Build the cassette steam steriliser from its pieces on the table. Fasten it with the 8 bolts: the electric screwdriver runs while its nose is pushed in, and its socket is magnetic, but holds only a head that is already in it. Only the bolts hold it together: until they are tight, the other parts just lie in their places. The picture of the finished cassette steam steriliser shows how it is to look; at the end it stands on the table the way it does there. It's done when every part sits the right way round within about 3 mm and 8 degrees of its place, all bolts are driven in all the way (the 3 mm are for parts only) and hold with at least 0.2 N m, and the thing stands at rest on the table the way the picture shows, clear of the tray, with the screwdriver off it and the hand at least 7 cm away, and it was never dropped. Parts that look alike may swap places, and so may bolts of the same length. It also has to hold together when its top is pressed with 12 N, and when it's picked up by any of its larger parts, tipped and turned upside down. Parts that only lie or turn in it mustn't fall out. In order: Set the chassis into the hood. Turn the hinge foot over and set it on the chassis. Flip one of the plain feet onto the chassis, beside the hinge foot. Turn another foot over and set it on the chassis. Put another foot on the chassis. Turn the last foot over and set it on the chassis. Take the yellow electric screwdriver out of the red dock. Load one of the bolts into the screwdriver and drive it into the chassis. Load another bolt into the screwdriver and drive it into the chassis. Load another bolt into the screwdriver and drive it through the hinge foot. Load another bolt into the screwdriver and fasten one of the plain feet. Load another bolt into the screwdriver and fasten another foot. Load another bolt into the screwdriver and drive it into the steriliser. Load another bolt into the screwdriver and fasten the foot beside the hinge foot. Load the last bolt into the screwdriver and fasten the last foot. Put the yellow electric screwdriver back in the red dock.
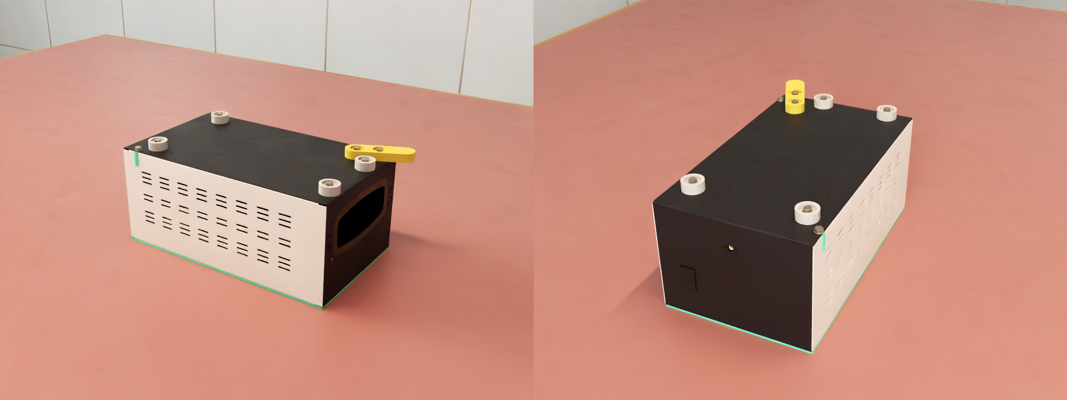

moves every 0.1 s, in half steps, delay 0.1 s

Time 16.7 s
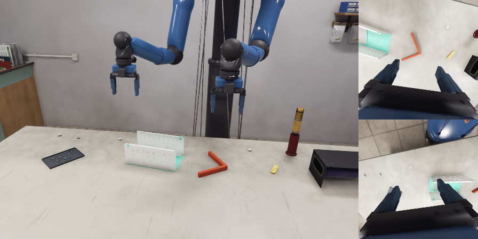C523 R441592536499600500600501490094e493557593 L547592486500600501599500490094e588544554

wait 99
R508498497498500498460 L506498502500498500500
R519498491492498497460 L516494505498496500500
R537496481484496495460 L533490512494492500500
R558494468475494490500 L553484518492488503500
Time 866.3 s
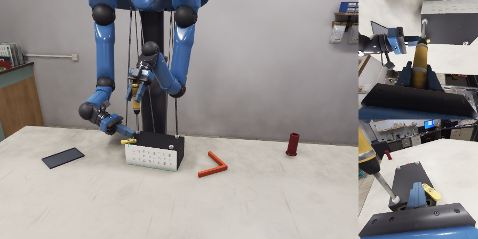C523 R455623495589530465464499407000e402599595 L455588505472577443590500457034e498600588

L500500498
L500500498
hold
hold
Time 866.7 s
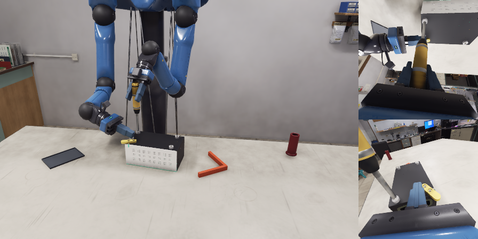C523 R455623495589530465464499407000e402599595 L455588505472577443590500457034e497600588

hold
hold
hold
hold
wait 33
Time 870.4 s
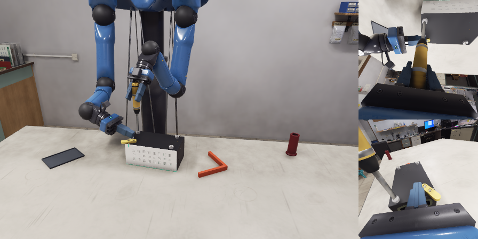C523 R455623495589530465464499407000e402599595 L455588505472577443590500457034e497600588

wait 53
L500502498
L500500498
L502500498
L502498498
L500496498
hold
hold
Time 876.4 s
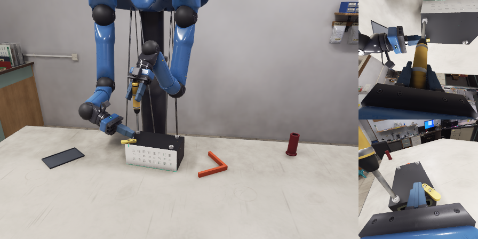C523 R455623495589530465464500407000e402599595 L455587505472577443590500457034e497599588

hold
hold
hold
hold
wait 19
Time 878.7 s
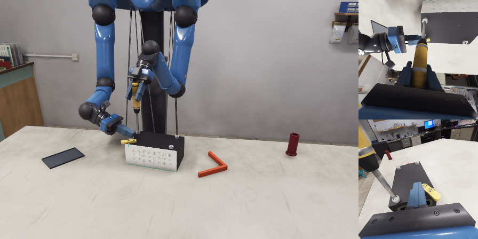C523 R455623495589530465464500407000e402599595 L455587505472577443590500457034e497599587

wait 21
L496500500
hold
L496498500
hold
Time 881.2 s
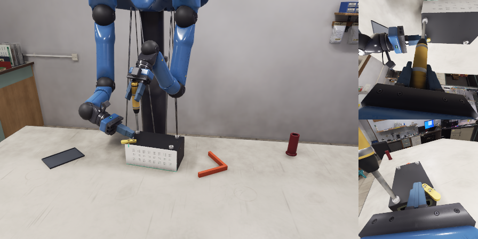C523 R455623495589530465464500407000e402599595 L454587505472577443590500457034e497599587

hold
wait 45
L498500500
hold
L500502500
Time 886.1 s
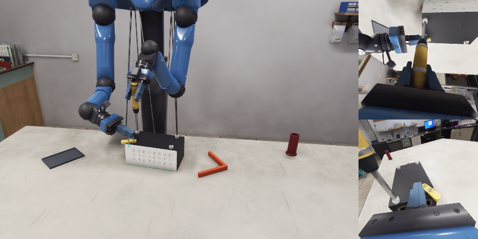C523 R455623495589530465464500407000e402599595 L454587505472577443590500457034e497599587

L500504500
L500504500
hold
hold
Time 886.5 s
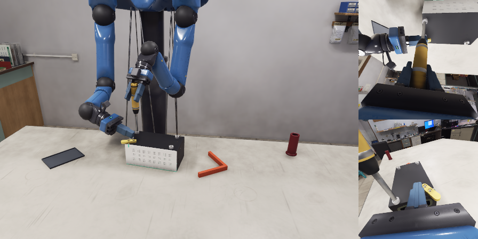C523 R455623495589530465464500407000e402599595 L454588505472577443590500457034e497600588

L500502500
hold
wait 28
L502502498
L504502500
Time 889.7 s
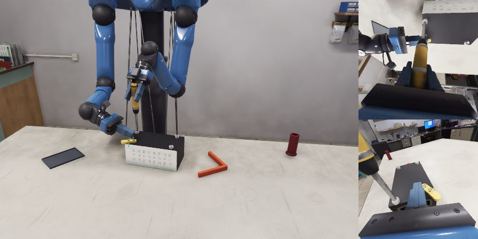C523 R455623495589530465464499407000e402599595 L454588505472577443590500457034e497600588

L502502502
L500502502
L498502502
L496502498
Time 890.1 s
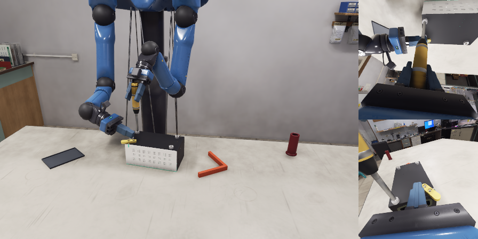C523 R455623495589530465464499407000e402599595 L454588505472577443590500457034e497600589

L496502494
L495502492
L500502494
L502502494
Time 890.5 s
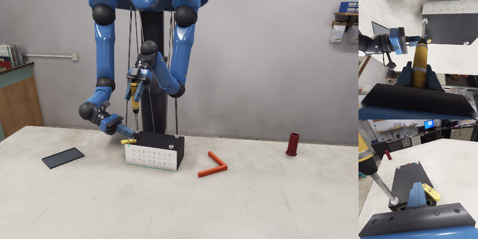C523 R455623495589530465464499407000e402599595 L453588505473578443590500457034e497599588

L504502496
L504502498
L502500500
L500500500
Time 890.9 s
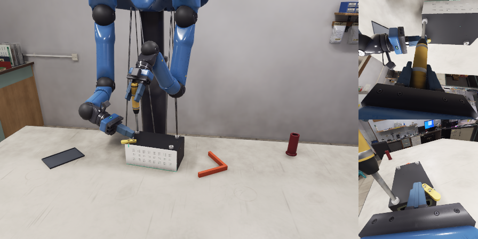C523 R455623495589530465464499407000e402599595 L454588505472577443590500457034e497600588

L498500500
L498500498
hold
hold
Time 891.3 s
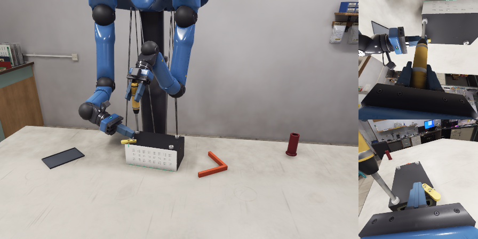C523 R455623495589530465464499407000e402599595 L454588505473577443590500457034e497600588

hold
hold
hold
hold
hold
hold
hold
hold
hold
hold
hold
hold
hold
hold
hold
hold
hold
hold
hold
hold
hold
hold
hold
hold
hold
hold
hold
hold
L500502498
hold
L500504498
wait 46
L500502496
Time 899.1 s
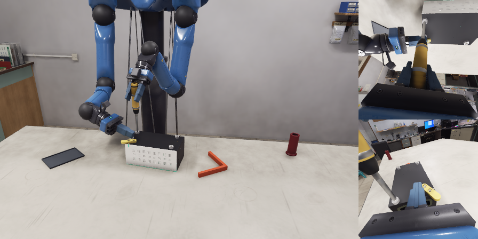C523 R455623495589530465464499407000e402599595 L454588505472577443590500457034e497600588

L498502494
hold
hold
L500502498
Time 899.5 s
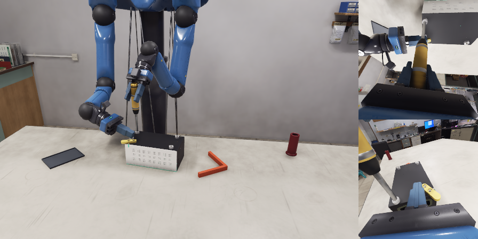C523 R455623495589530465464499407000e402599595 L454588504473578443590500457034e497599587

hold
hold
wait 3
L502502498
L504502500
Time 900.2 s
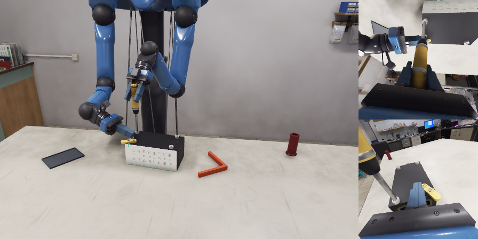C523 R455623495589530465464499407000e402599595 L454588505473578443590500457034e497599588

hold
hold
hold
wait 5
L498502498
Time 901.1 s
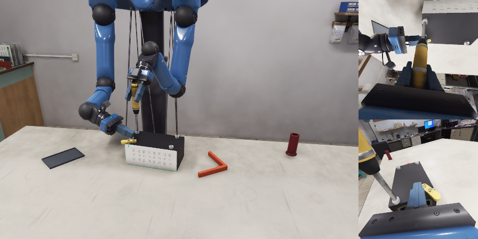C523 R455623495589530465464499407000e402599595 L454588505472577443590501457034e497600588

L494502498
hold
hold
hold
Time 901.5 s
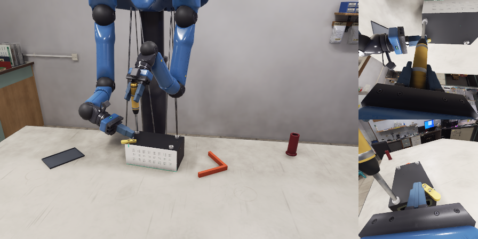C523 R455623495589530465464499407000e402599595 L453588505473578443590499457034e497599588

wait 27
L500500498
hold
hold
L500502498
hold
hold
hold
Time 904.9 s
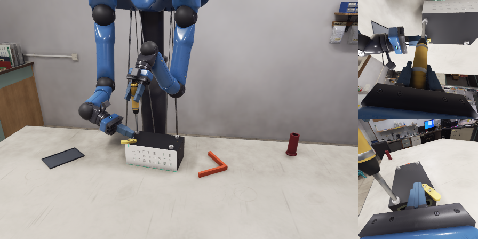C523 R455623495589530465464499407000e402599595 L454588505473577443590500457034e497599588

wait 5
L500506498
L500508498
L500508498
L500508498
hold
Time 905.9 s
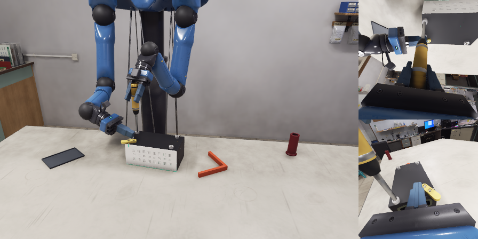C523 R455623495589530465464499407000e402599595 L454589505473577443590500457034e497600588

hold
hold
hold
hold
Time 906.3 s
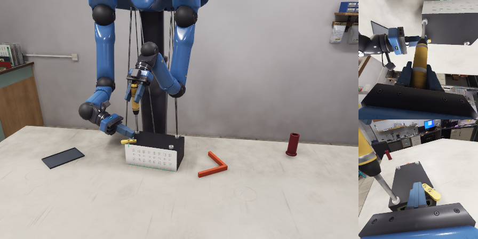C523 R455623495589530465464499407000e402599595 L454589505472577443590500457034e497600588

hold
hold
hold
hold
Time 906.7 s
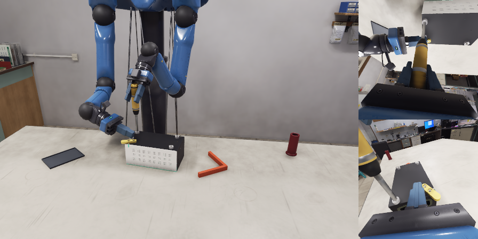C523 R455623495589530465464499407000e402599595 L454589505473577443590500457034e497600588

hold
hold
L500502498
L500500498
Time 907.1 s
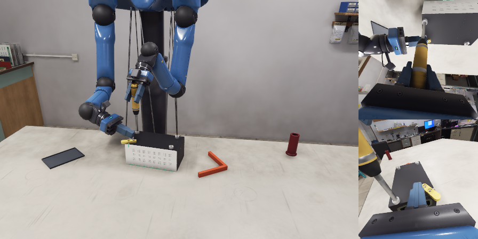C523 R455623495589530465464499407000e402599595 L454589505473577443590500457034e497600588

L500498498
L498498498
hold
hold
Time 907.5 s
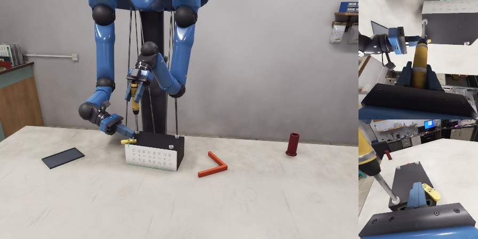C523 R455623495589530465464500407000e402599595 L454589505473578443590500457034e497600588

L500498500
hold
hold
hold
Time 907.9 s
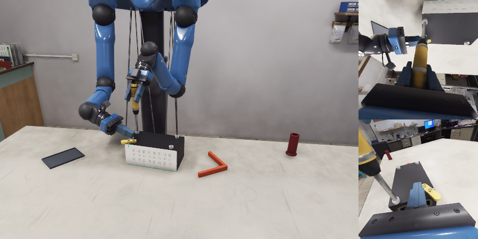C523 R455623495589530465464500407000e402599595 L454589505473577443590500457034e497600588

hold
hold
hold
L500504498
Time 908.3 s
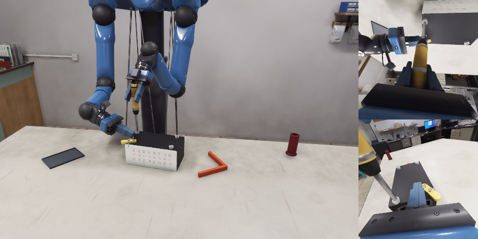C523 R455623495589530465464500407000e402599595 L454589505473577443590500457034e497600588

L500506498
L500508498
hold
L500508498
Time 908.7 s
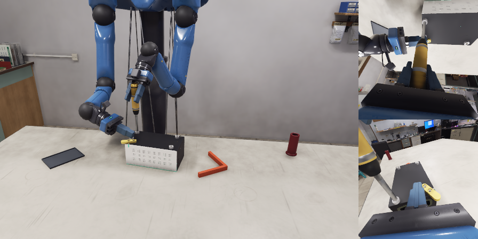C523 R455623495589530465464499407000e402599595 L454589505473577443590500457034e497600588

hold
hold
L500508498
hold
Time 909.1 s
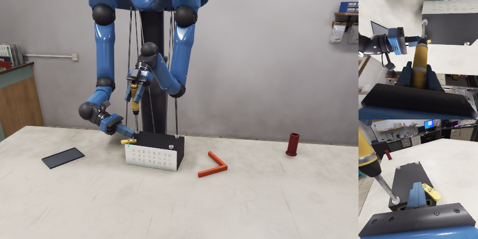C523 R455623495589530465464499407000e402599595 L454589505473577443590500457034e497600588

hold
hold
hold
L500508498
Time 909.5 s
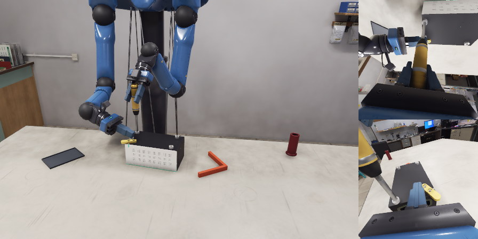C523 R455623495589530465464499407000e402599595 L454589505473577443590500457034e497600589

hold
hold
hold
hold
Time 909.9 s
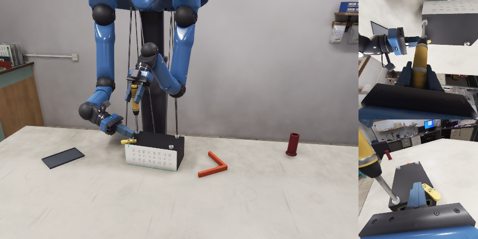C523 R455623495589530465464499407000e402599595 L454590505472577443590500457034e498600589

hold
hold
hold
hold
